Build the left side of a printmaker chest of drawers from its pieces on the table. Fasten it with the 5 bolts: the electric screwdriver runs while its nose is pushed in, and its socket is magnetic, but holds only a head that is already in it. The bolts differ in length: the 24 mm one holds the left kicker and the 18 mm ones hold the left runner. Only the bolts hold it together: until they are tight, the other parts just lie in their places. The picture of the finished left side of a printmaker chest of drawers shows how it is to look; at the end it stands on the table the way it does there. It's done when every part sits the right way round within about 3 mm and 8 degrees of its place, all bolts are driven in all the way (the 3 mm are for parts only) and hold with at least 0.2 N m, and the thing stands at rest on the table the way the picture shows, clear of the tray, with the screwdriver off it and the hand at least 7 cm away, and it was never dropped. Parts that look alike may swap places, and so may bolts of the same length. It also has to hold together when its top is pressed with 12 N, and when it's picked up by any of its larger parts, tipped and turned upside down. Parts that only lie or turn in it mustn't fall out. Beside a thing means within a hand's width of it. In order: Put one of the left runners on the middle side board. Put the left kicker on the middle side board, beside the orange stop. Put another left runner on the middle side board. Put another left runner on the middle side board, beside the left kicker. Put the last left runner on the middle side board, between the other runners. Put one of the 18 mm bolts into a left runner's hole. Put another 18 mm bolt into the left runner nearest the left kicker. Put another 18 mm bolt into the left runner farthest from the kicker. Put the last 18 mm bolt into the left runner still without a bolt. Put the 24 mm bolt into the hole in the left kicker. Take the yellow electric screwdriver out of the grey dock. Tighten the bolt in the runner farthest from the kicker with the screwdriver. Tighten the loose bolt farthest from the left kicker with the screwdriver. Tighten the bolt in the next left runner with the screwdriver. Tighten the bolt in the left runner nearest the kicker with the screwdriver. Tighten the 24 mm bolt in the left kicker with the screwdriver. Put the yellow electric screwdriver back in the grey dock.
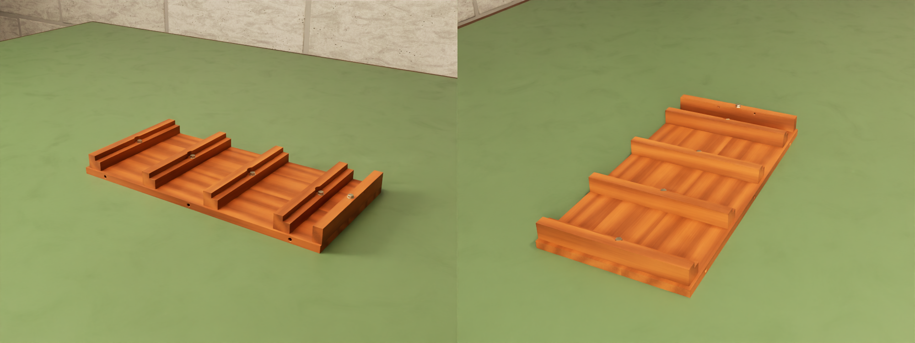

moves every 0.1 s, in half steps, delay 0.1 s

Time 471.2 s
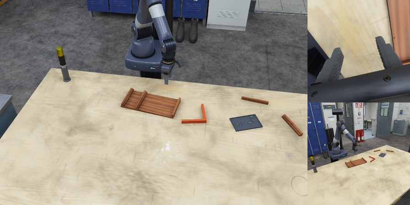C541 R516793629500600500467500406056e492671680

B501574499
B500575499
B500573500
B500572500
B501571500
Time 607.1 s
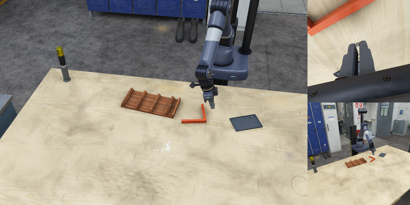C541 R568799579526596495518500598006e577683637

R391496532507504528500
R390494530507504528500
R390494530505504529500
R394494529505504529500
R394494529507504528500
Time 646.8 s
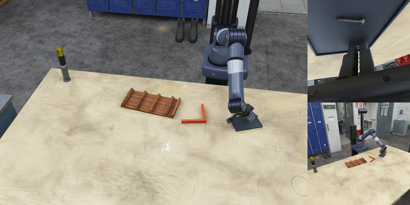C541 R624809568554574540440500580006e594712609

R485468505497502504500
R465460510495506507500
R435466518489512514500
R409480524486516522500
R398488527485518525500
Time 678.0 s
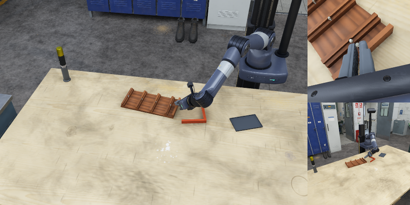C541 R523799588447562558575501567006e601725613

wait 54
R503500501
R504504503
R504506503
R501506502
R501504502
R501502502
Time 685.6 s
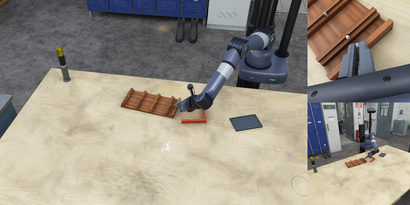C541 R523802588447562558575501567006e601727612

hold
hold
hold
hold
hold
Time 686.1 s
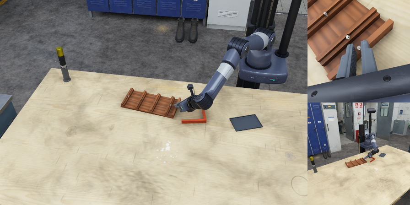C541 R523802588447562558575501567011e601727612

hold
hold
hold
hold
hold
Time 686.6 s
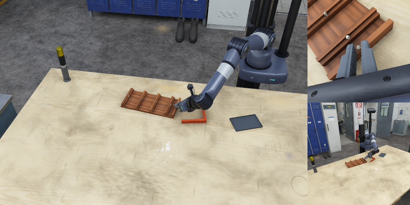C541 R523802588447562558575501567011e601727612

hold
hold
hold
hold
hold
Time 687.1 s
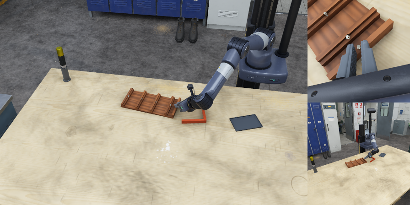C541 R523802588447562558575501567011e601727612

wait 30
R504492500
R505484497
R508472494
R508460494499500498500
R503444507500498487500
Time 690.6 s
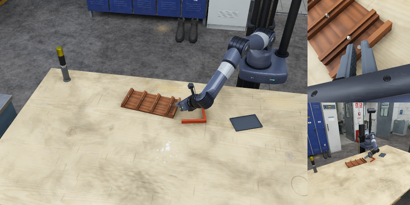C541 R524800587447562558575501567011e602725612

R495436527503496474500
R486442544502490462500
R481454558500486453540
R481458562499482452540
R484460559496478453540
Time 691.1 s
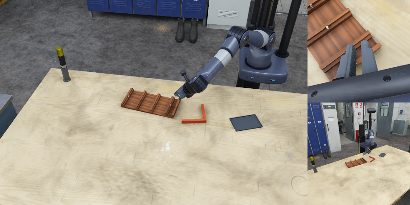C541 R522785595462574556567481572016e599714621

R485456558489476454535
R489454556488474457500
R489452552486470460500
R490450549481466465500
R493448550478464468500
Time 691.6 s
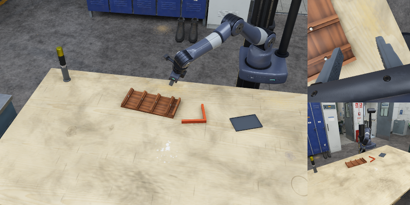C541 R518775609482588544540466585056e594705635

R494446547478462473500
R495442545477460475500
R496438544475460479500
R499442540475462485500
R499446536478464491500
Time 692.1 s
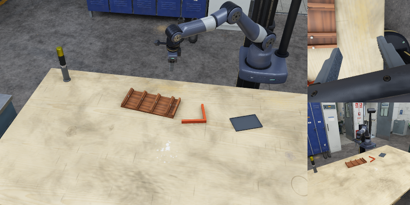C541 R516759622497598518495482598060e593696649

R500456529481470493500
R500464522485476496500
R501476515490484498500
R502484508495490498500
R502494504497496499500
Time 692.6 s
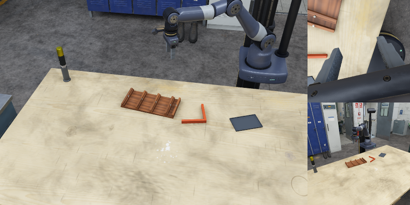C541 R515748629500600501469499595060e594691658

R501498502
hold
hold
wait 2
B500499500
B500495500
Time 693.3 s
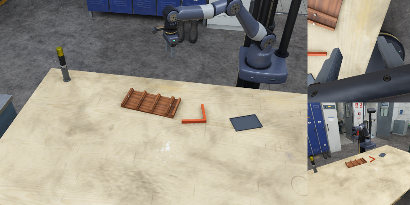C541 R515747630501600500467500594060e594691658

B500489500
B500481500
B500474500
B500468500
B500462500
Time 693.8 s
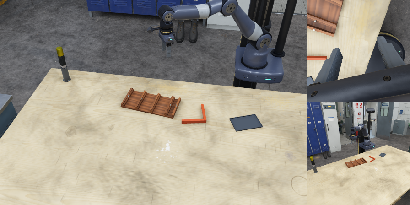C541 R508747631500600500467500594060e587691660

B501456500
B501451500
B500446499
B500441499
B500437500
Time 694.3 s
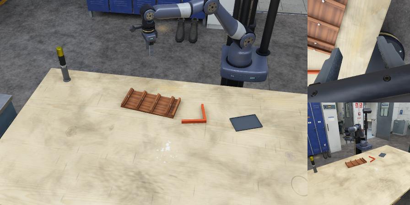C541 R483747636500600500467500594060e562691664

B501435500
B501432500
B501429500
B500428500
B500429499
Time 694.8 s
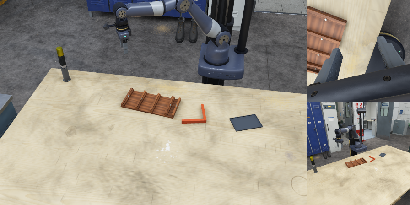C541 R447747642500600500467500594060e527691671

B500428499
B501429500
B501429500
B500432500
B500434500
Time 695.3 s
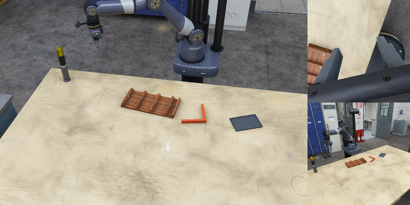C541 R409747650501600500467500594060e488691678

B500439500
B501441500
B501447499
B500452499
B500457500
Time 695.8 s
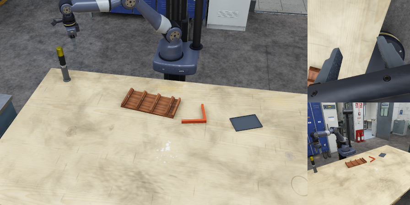C541 R376747656501600500467500595060e456691684

B500463500
B500469500
B500476500
B500482500
B500489500
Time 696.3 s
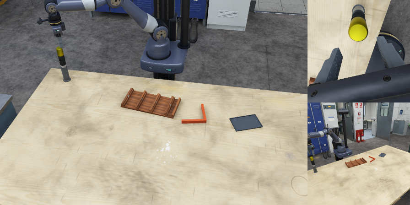C541 R359747660501600500467500595060e437691688

hold
hold
hold
hold
hold
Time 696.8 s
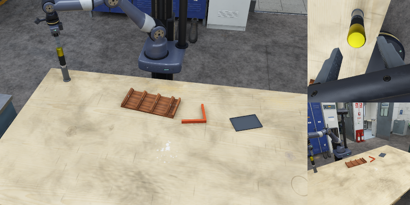C541 R355747660500600500467500595060e434691688

hold
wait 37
R502504499500500500488
R501514497
R500534496
R500558496499500503500
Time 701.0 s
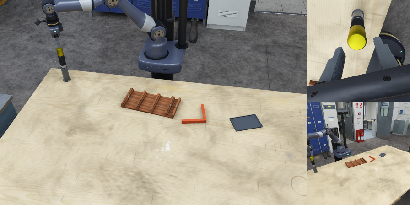C541 R355749660501600500467500595048e434691688

R501574497
R502576499
R502568499
R503550501
R503536501
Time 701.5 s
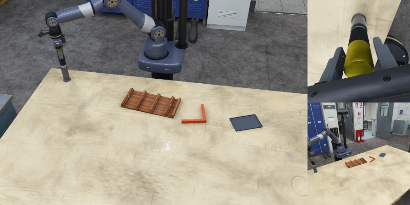C541 R355767659500600500467500595048e433692687

R501522502
R500512500500500500460
R503504501500500500460
R503498501500500500460
R503496501500500500462
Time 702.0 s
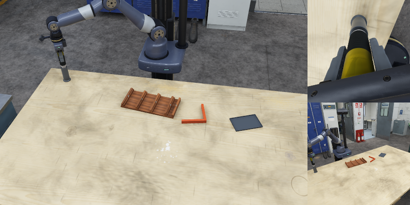C541 R355773659500600500467500595035e432693687

hold
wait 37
R501492502
R501484502
R501466502
R502444499
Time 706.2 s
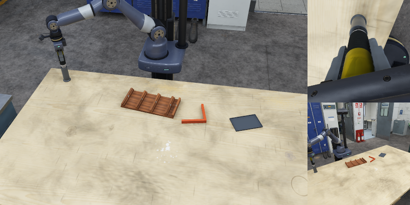C541 R355771659500600500467500595035e432693687

R502422499
R502408499
R509402496500502500500
R522404490500506500500
R547430478500514500500
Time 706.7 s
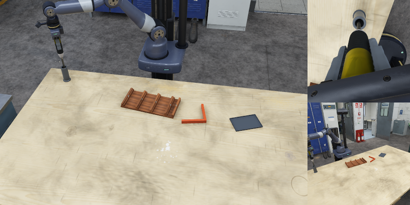C541 R356749658500600500469500595035e435690688

R575466466500522500500
R593494458500526500500
R596506456500526500500
R595512457500528500500
R591512459500528500500
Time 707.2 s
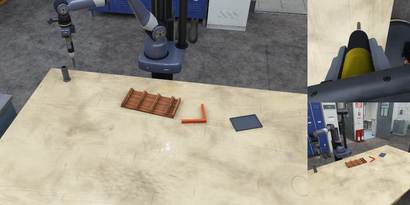C541 R377745648500600500490500599035e450679687

R591512459500528500500
R595514457499528498500
R595514457499528498500
R593512458500528500500
R595512457500528500500
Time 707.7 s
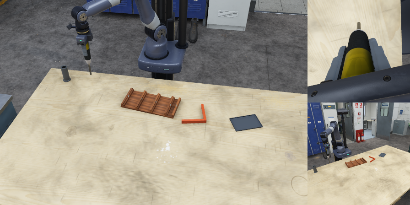C541 R402749636500600500517500599035e465672687

R593512458500526500500
R593512458499526498500
R592514456499528498500
R588514458500528500500
R590514457500528500500
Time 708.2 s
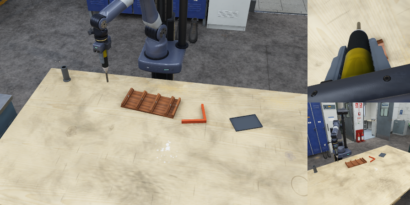C541 R427754624500600501541500591035e476669687

R589512459499526498500
R584512462499524498500
R571510468500522500500
R557510475500518500500
R536506483497512499500
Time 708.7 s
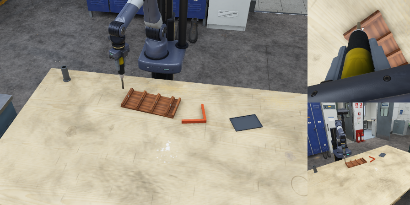C541 R450758614499600501561500579035e483668685

R522502490497508499500
R513498496500504500500
hold
hold
R498496501
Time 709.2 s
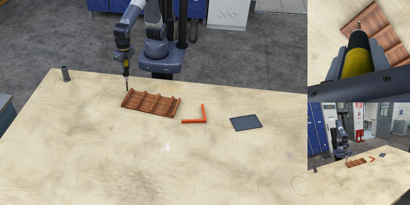C541 R454759612500600500565500576035e484668684

hold
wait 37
R501500502
R501506502
R500508500
R502508499
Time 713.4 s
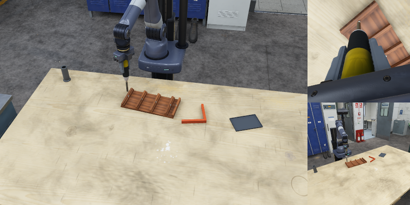C541 R454760612500600500565500576035e484669683

R503508501
R501508502
R501508502
R502508499
R502508499
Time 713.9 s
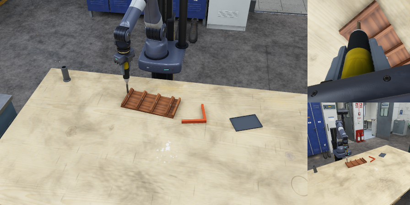C541 R455764611500600500565500576035e484669682

R501508502
R501508502
R501506502
R500504500
R501504502
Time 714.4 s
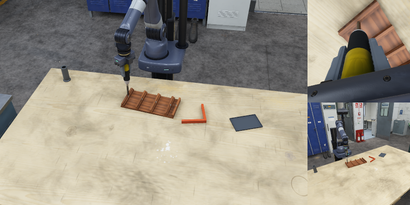C541 R455766611500600500565500576035e483669681

R501502502
R501500502
hold
R500500500
hold
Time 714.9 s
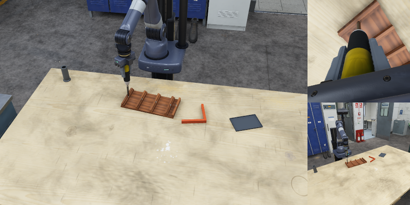C541 R455768611500600500565500576035e483670680

R500500500
R501502502
R501504502
R501506502
hold
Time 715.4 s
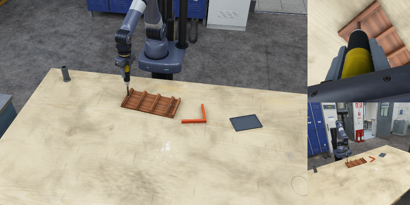C541 R455768611499600500565500576035e483670680

R498506501
hold
hold
R501502502
hold
